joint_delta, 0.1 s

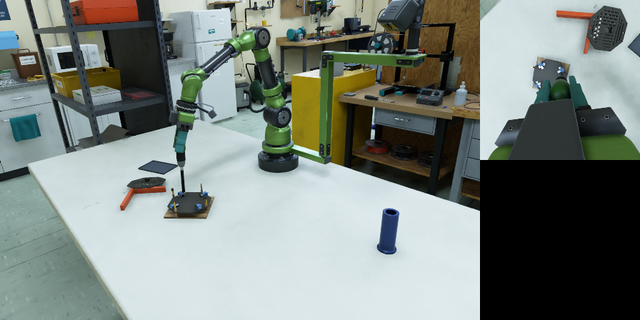R joints 9 11 10 105 -25 55 15, 443 -19 202, 31 -9 -95, -38 -92 -3, 36. Camera 946 965 590, -56 -73 -38, -77 63 -6

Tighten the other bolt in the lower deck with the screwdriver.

R500500500498500503498464
